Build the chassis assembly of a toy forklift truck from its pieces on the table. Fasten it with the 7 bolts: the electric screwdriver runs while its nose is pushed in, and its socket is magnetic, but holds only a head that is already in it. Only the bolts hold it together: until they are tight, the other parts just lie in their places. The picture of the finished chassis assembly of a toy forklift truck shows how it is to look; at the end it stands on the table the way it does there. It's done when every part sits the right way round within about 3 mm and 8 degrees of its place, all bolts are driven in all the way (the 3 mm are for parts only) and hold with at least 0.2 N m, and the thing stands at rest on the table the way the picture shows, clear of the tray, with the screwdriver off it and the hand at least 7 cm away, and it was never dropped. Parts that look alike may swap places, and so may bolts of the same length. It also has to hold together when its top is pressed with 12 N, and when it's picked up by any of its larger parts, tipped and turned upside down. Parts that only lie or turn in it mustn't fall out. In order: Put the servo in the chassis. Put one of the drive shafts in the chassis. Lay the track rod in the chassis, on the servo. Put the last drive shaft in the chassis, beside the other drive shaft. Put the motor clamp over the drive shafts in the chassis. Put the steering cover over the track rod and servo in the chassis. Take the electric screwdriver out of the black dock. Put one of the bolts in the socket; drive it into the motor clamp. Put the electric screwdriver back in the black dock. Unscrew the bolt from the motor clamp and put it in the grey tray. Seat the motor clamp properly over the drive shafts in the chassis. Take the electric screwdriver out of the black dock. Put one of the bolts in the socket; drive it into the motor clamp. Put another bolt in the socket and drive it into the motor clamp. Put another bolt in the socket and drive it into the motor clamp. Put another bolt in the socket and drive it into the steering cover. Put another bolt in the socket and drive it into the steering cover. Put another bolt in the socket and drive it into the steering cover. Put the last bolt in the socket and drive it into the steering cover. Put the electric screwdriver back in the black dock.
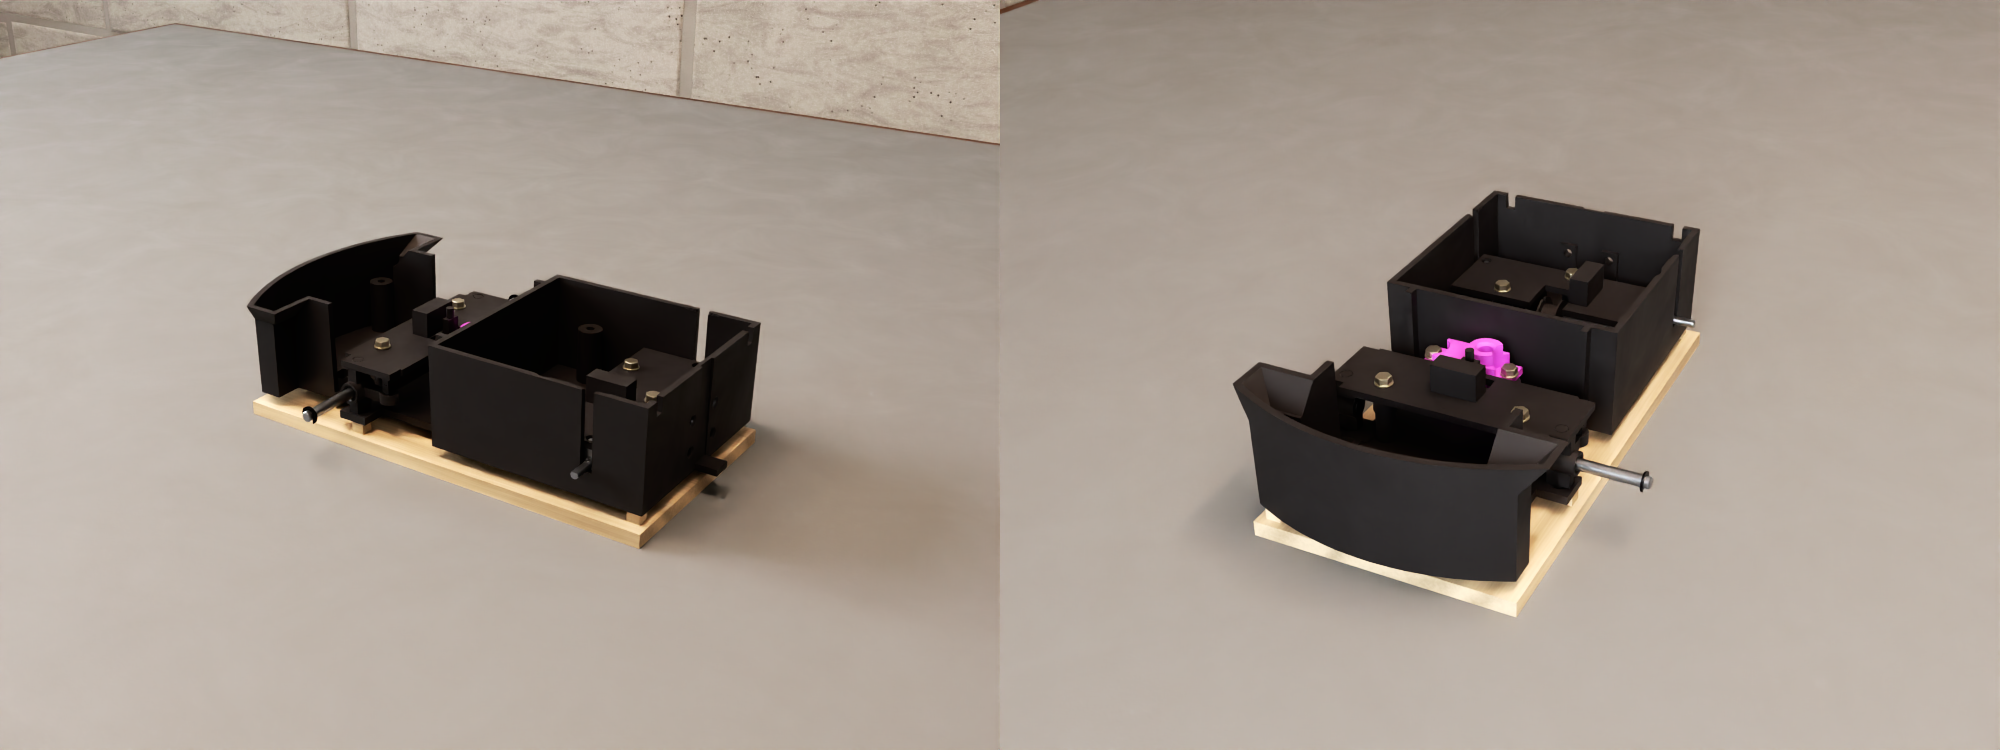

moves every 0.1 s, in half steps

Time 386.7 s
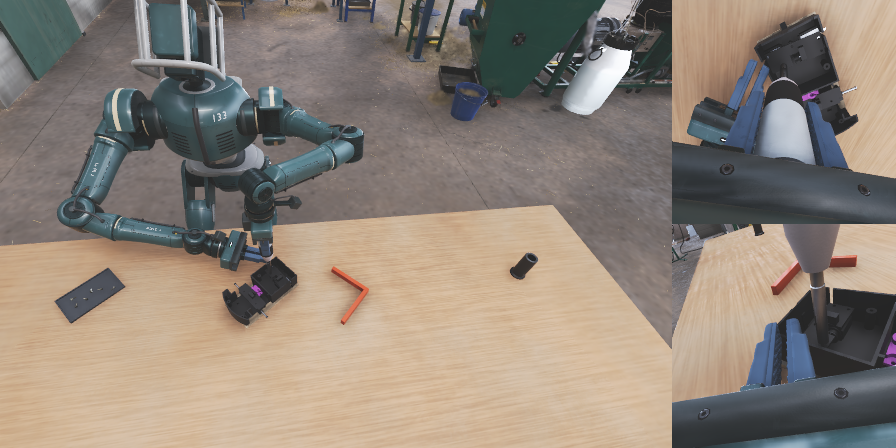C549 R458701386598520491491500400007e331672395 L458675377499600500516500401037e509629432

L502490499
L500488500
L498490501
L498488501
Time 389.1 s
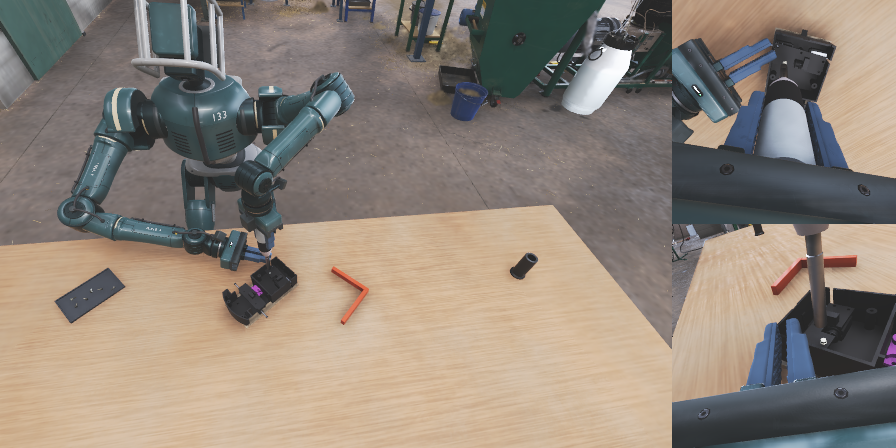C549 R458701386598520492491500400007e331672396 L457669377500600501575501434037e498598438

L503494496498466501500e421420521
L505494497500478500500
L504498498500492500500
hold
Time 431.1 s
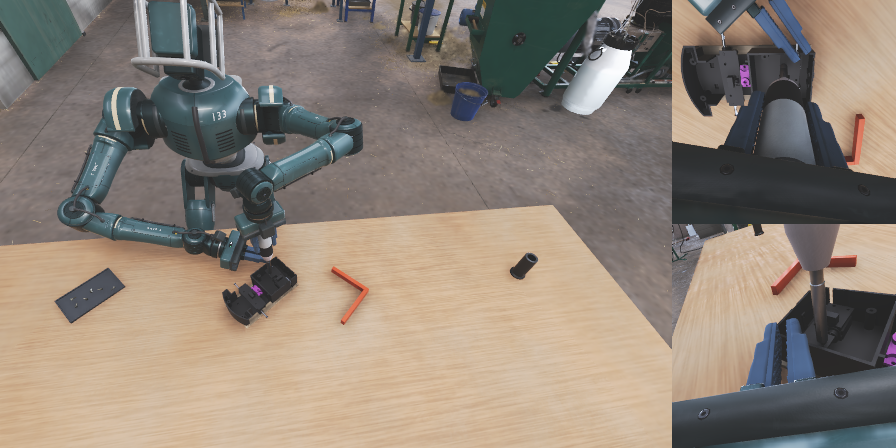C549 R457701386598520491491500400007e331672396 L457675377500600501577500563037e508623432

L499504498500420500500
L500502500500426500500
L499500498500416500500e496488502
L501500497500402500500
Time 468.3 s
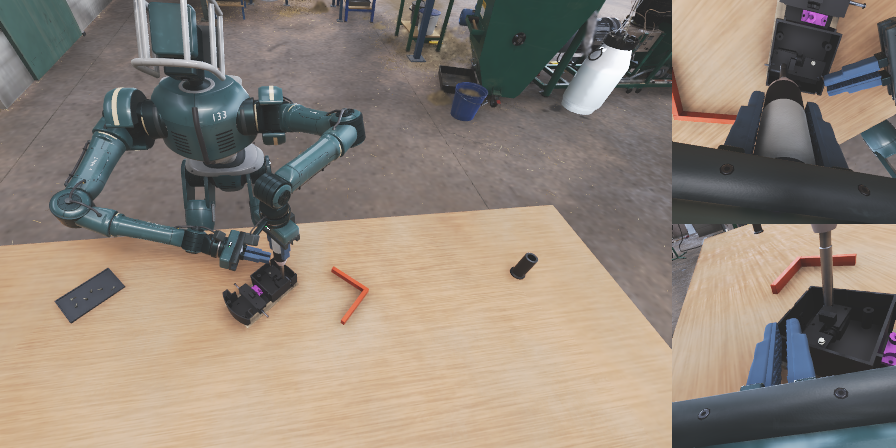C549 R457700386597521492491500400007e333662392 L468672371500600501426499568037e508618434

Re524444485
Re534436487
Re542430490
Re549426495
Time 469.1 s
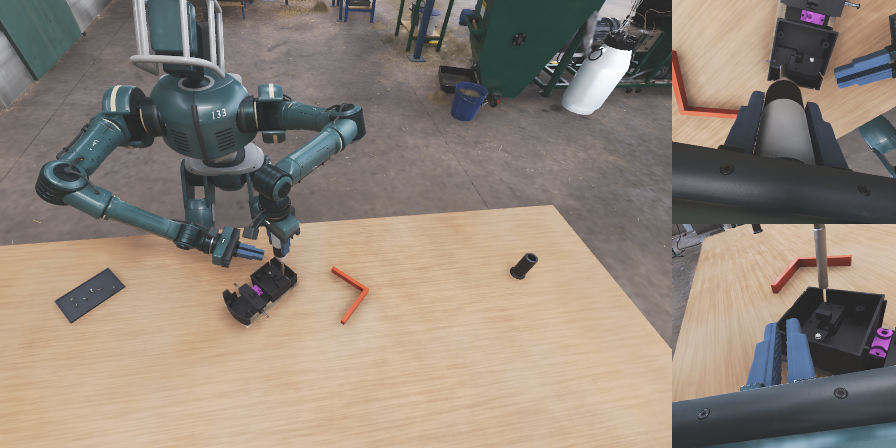C549 R451697386597524491490500400007e342636389 L468665371499600500427499568037e508615435

R422482506501500524500e448426513 L521442501500490500500
R416484507503498532500 L548454502500478500500
R415488510503498537500 L568470505500470500500
R413486511503500537500 L575480506500466500500
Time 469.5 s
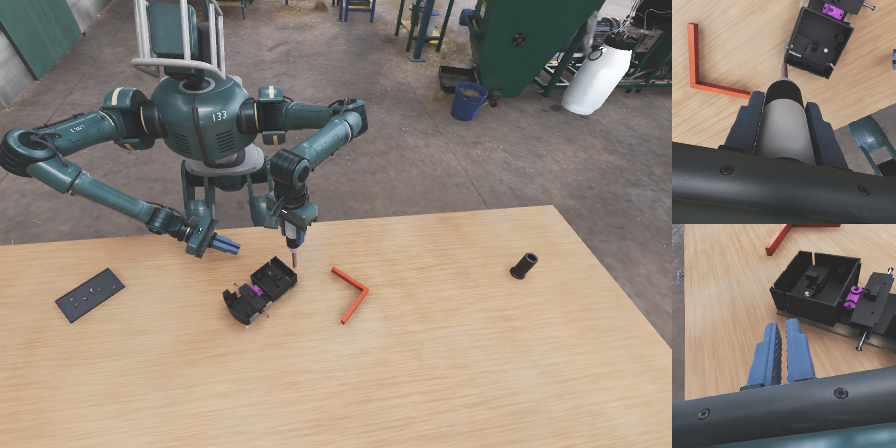C549 R433694388589546492491500400007e330619393 L479656372499600500416499554037e510613438

R411488510503500537500 L577490505500466500500
R409490507503500537500 L578492503499464498500
R406490506504500538500 L579490504499464498500
R407490508504498538500 L579490504500464500500e513498520
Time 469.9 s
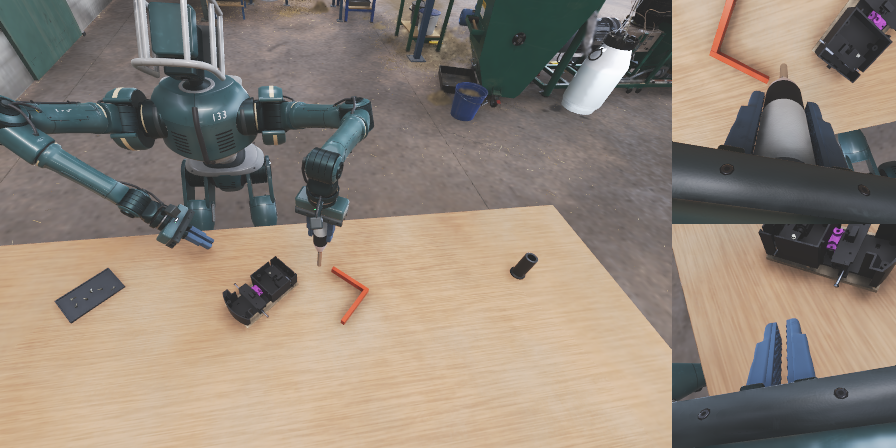C549 R413691389573568493490500400007e319605402 L496655373499600500405499530037e514614444

R410488508503498537500e440472545 L579488504500464500500
R408486509503498537500e440480545 L576486503499464498500
R408484509502500539500e437496539 L576486503499464498500
R408486509502500539500e434514534 L578490503500466500500
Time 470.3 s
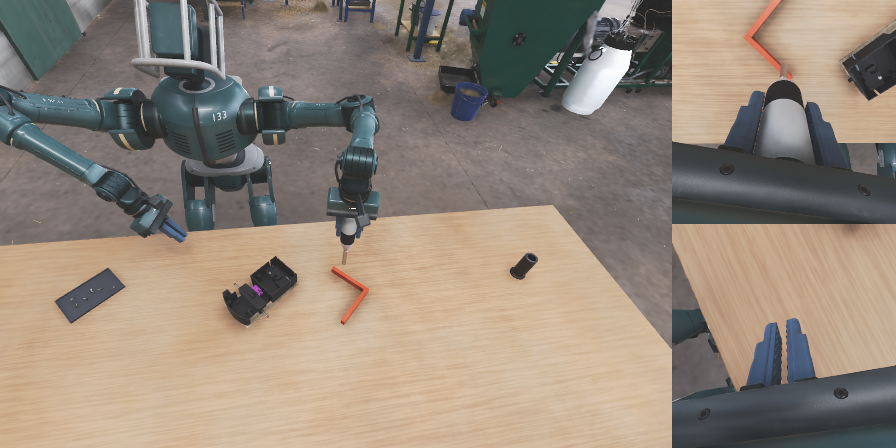C549 R393688392552585495491500400007e305601412 L513652373499600500400499503037e516614447

R406488506504500538500e436526529 L576492503500466500500
R403488505504500538500e441532526 L577492505500464500500
R404486507502500539500e448534522 L575488506499464498500
R408484505501500538500e457536518 L573488507501464497500
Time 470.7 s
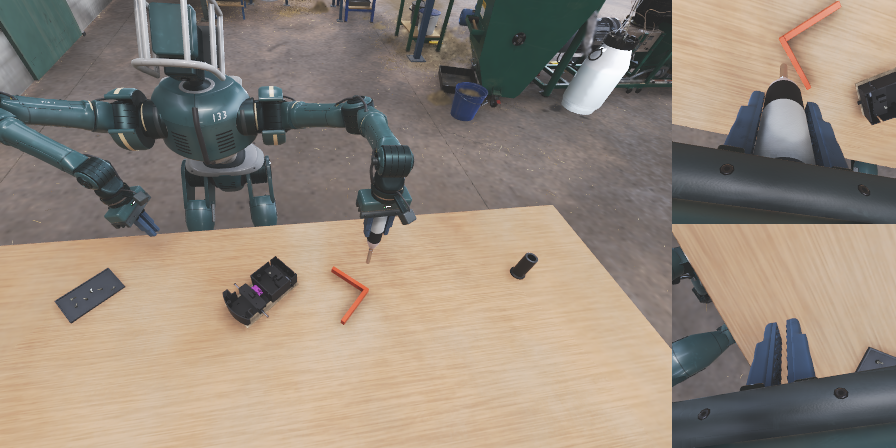C549 R373685393527596497491500400007e292608418 L530651374499600499403499477037e516615446

R410482504503500537500e464534517 L573490505502466499500
R408482505503500537500e470530516 L572492501500466500500
R423486504502500530500e477526512 L561494500499472498500
R445490503503500523500 L546492501499480498500
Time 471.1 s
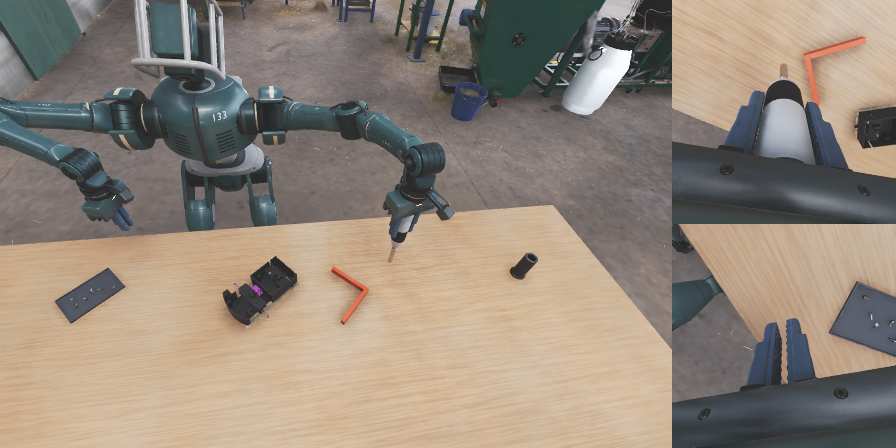C549 R356682395505600499491500400007e285614422 L544650375499600500411499455037e512615440

R468494503503500514500 L525494501499474498500
L511496499500456500500
L503498501502434499500
L500498500502416499500
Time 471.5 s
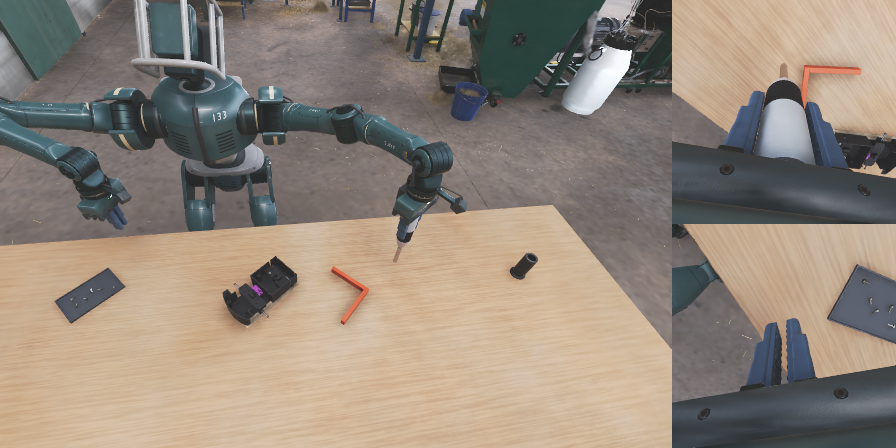C549 R354681395501600500491500400007e284614422 L547649375500600500435500424037e509616437

L500498500500406500500
L500498500500404500500
L498498501500404500500
L498498501500404500500
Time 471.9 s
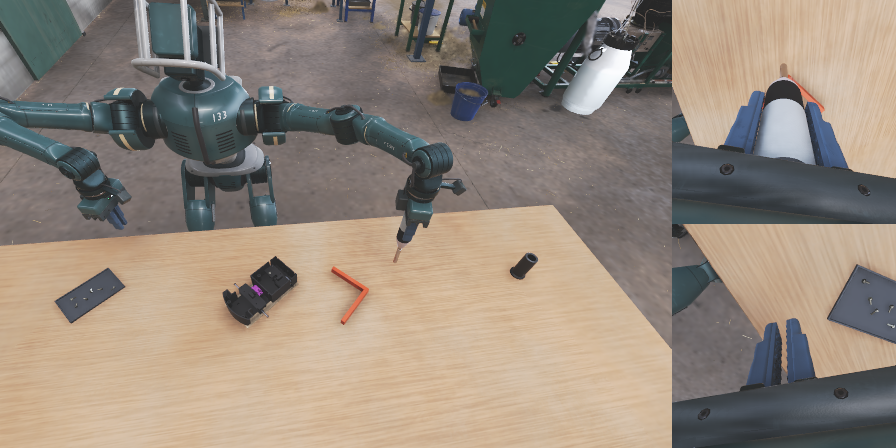C549 R354681395501600500491500400007e284614422 L546650375500600500501500400037e509616436

L499496503500402500500
L498496501500402500500
L498496501500402500500
L500498500500402500500
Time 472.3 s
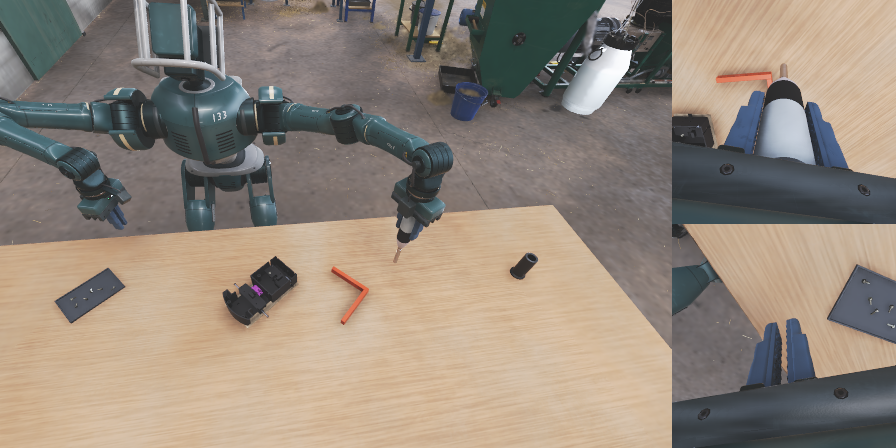C549 R354681395501600500491500400007e284614422 L546649375500600500568500426037e509616436

L500498500500412500500
L497498499500428500500
L498498501500454500500
L501498502500480500500
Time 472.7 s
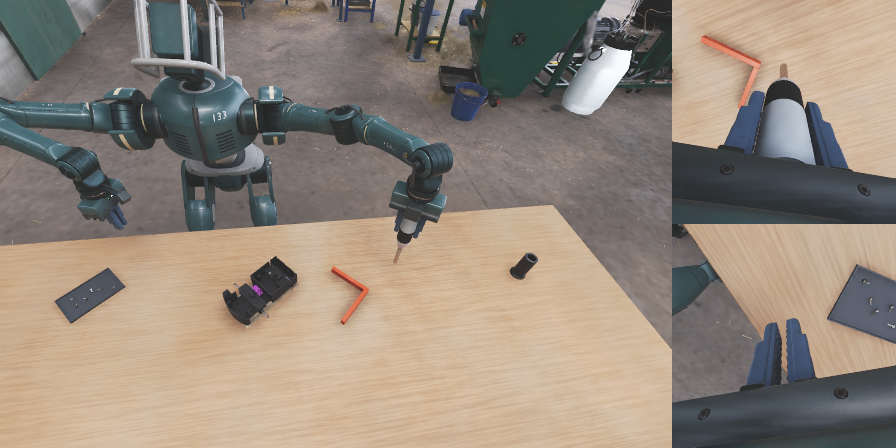C549 R354681395501600500491500400007e284614422 L546650374500600500593500463037e509616436

hold
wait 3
B500501500
B500503500
B500506500
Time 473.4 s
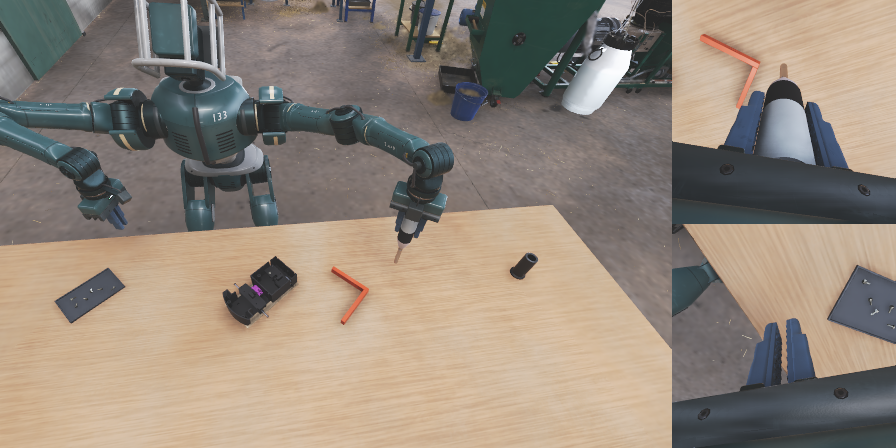C549 R354682395501600500491500400007e285614422 L547650374500600500593500464037e509616436

B500510500
B500513500
R500500500 B500516500
B500518500
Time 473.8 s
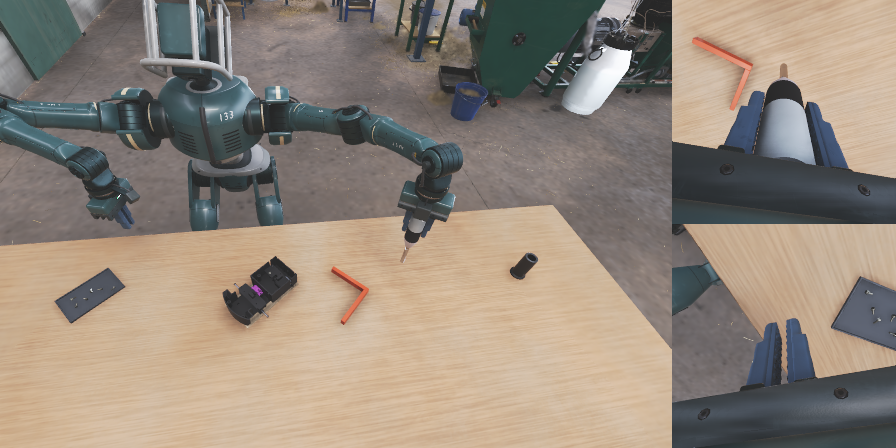C549 R358681396501600500491500400007e290614423 L551650375500600500593500464037e514616437

B500521500
B500524500
B501526500
B501528500
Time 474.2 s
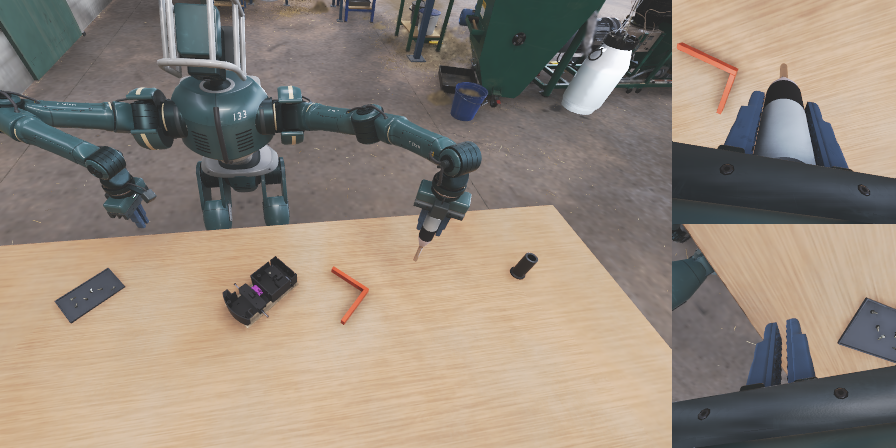C549 R369681397501600500491500400007e300614425 L562650377500600500593500464037e524616438

B500530500
B500532500
B500534500
B500536500
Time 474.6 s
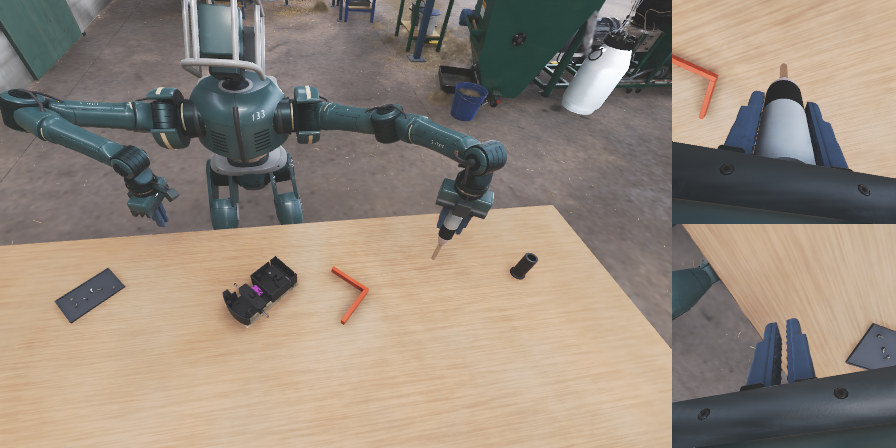C549 R383682399501600500491500400007e314614427 L576650379500600500593500464037e538616440

B500537500
B501537500
B501538499
B501540499
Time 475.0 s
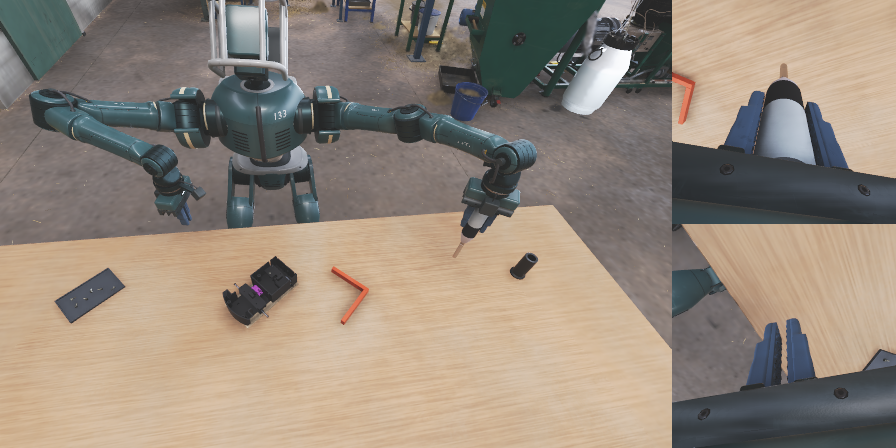C549 R399682402501600500491500400007e330614429 L592650381500600500593500464037e554616442

B500540500
B500540500
B500540500
B500539500
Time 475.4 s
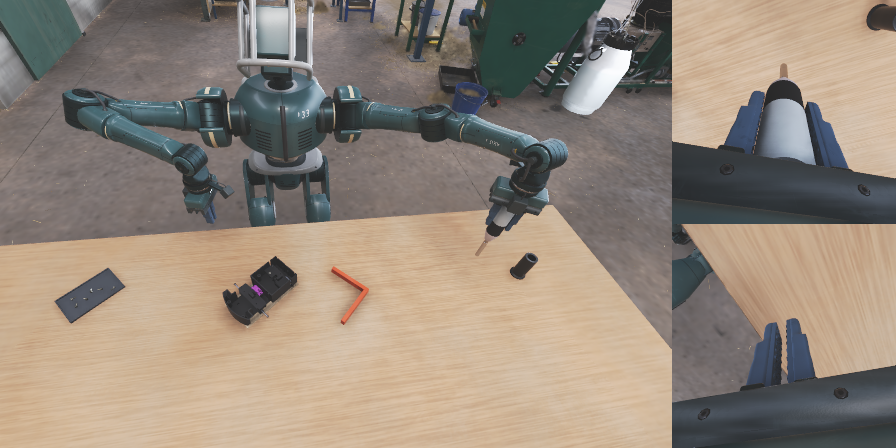C549 R416682405501600500491500400007e347614432 L609650384500600500593500464037e571616445

B500538500
B501537500
B501537500
B500536500
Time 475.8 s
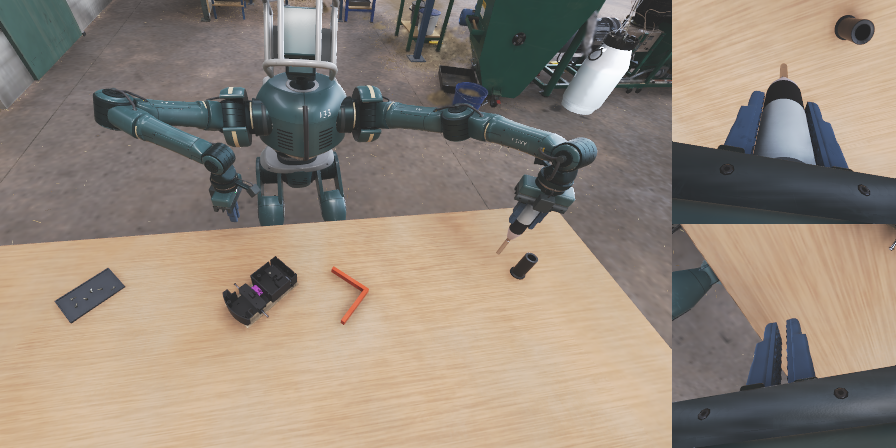C549 R432682407501600500491500400007e363614434 L625650386500600500593500464037e587616448

B500534500
B500532500
L497496499 B500530500
B500528500
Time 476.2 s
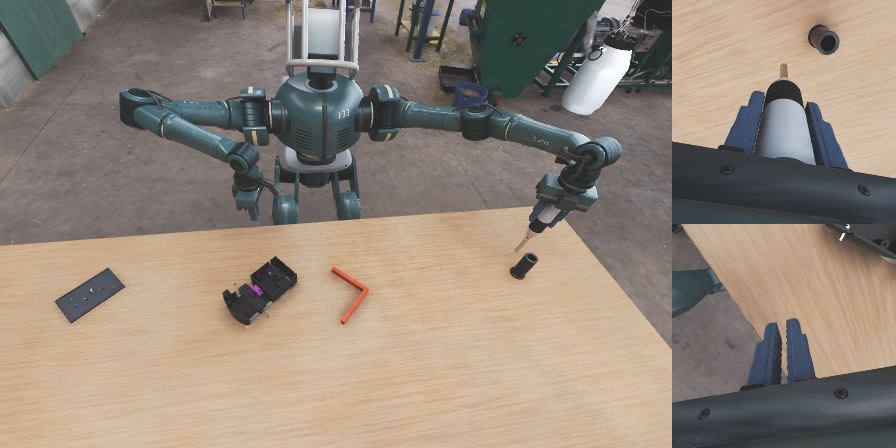C549 R446682409501600500491500400007e377614437 L639650388500600500593500464037e601616450

B501526500
B501523500
B500521500
B500518500
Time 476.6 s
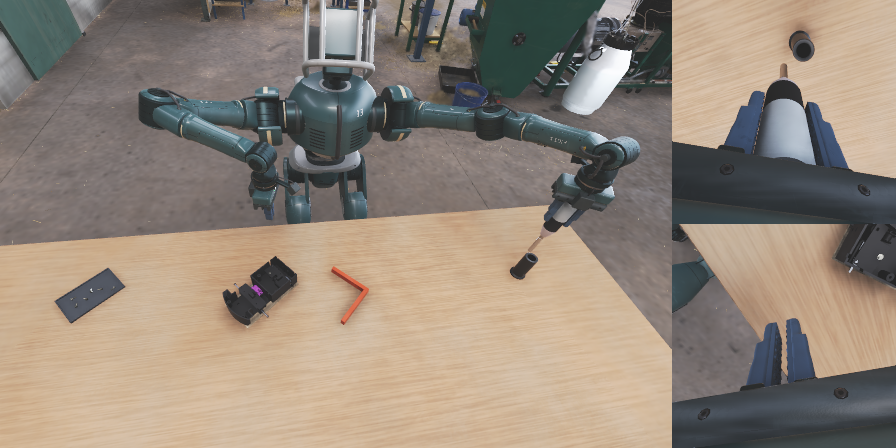C549 R456682411501600500491500400007e387614438 L649650390500600500593500464037e611616451

B500515500
B500512500
B500509500
B500506500
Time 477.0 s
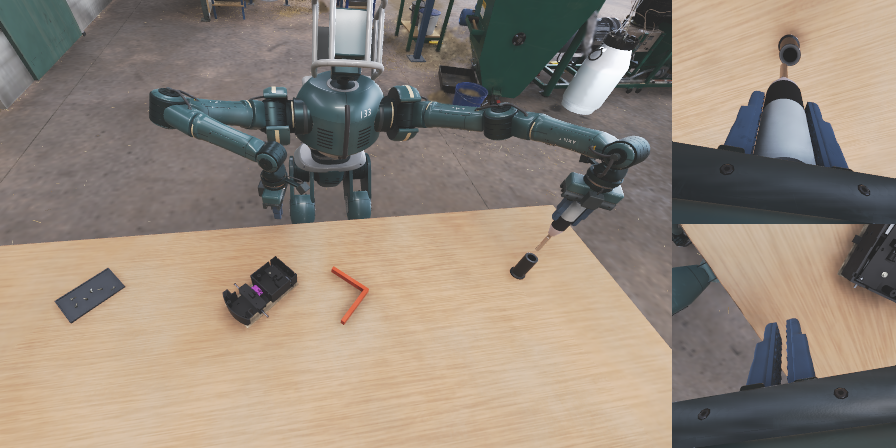C549 R462681412501600500491500400007e393614439 L655650391500600500593500464037e617616452

hold
hold
hold
hold
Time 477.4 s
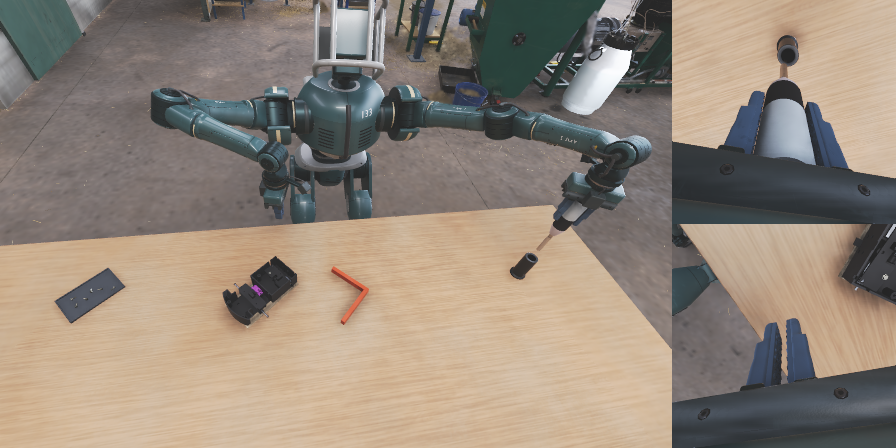C549 R462682412501600500491500400007e393614439 L655650391500600500593500464037e618616452

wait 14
L500500500
L504510500
L510520502
L513524503
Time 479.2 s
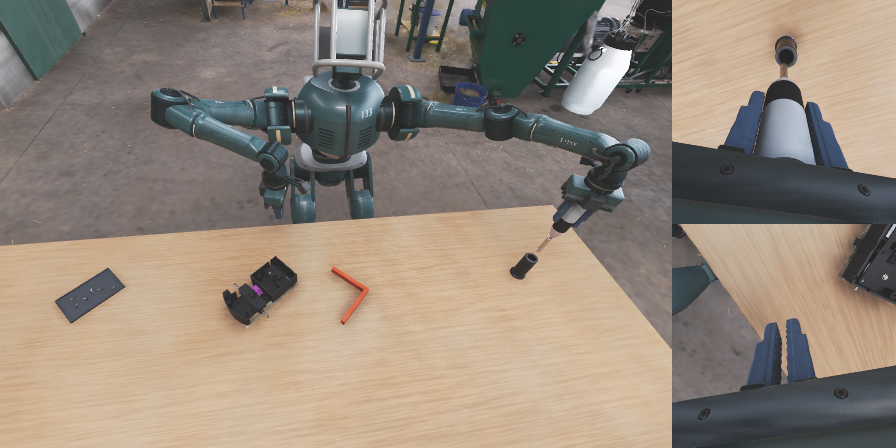C549 R462682412501600500491500400007e393614439 L656652391500600500593500464037e618617452

L513522503
L505512502
hold
hold
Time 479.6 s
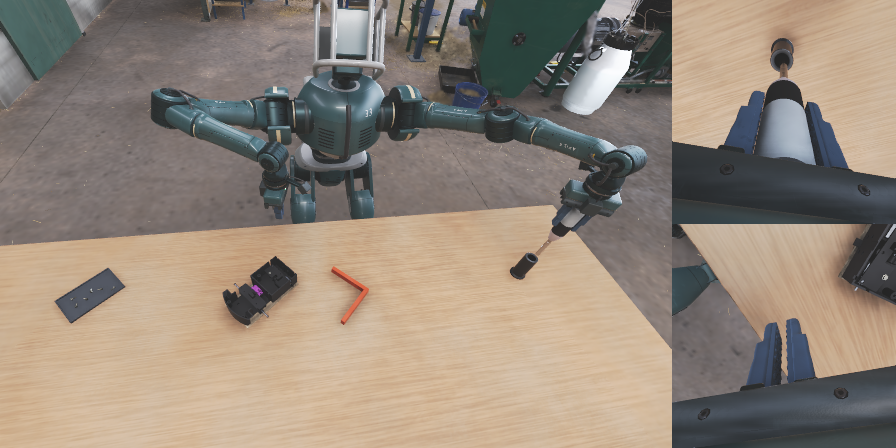C549 R462682412501600500491500400007e393614439 L658656391500600500593500464037e620619453

hold
L500498500
hold
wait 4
L497508504
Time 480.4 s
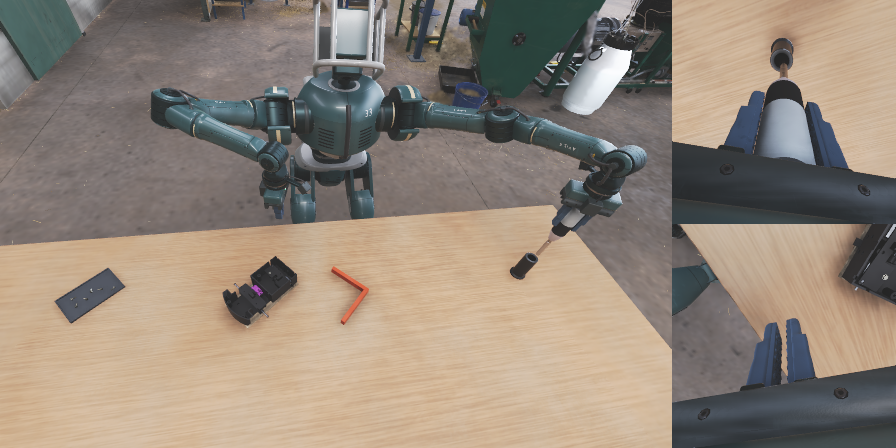C549 R462682412501600500491500400007e393614439 L658656391500600500593500464037e619619453

L497524506
L497540506
L497550504
L499556503
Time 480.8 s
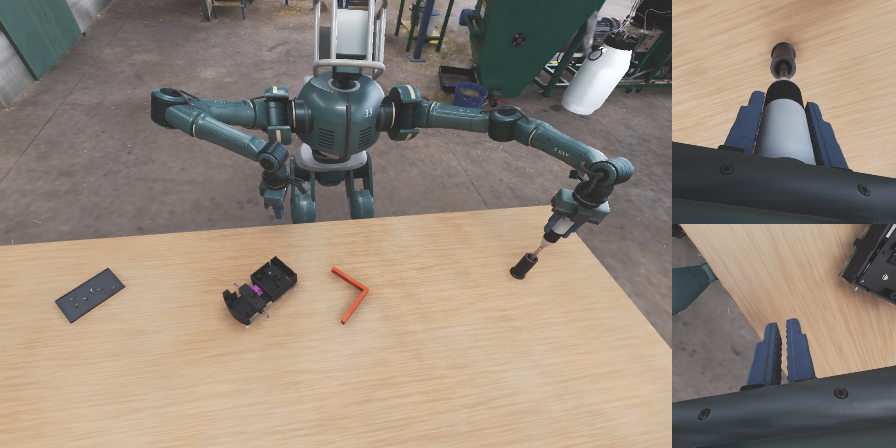C549 R462682412501600500491500400007e393614439 L657666392500600500593500464037e625622459

L499556503
L499556503
L499554503
L501544502
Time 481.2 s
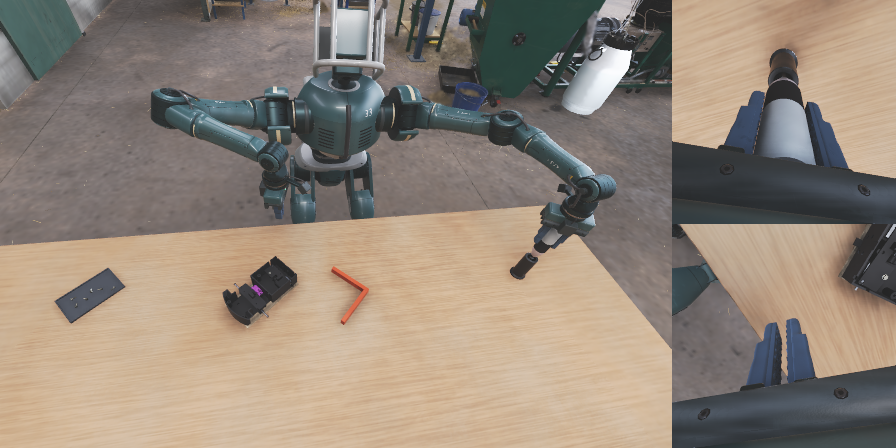C549 R462682412501600500491500400007e393614439 L657678393500600500593500464037e628627462

L500530500
L500518500
L500512500
L500508500
